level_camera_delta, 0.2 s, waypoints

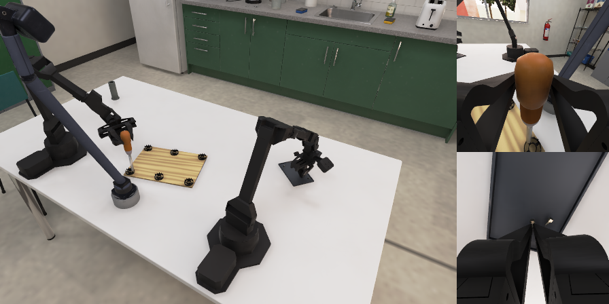R 318 858 936, 0 100 0, 77 0 63, 2. L -394 688 951, 61 16 -77, -78 -2 -62, 36. Camera 1633, 0 62 79, 100 0 0

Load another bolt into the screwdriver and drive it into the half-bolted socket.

R500500500500500500499 L501499501500499498496
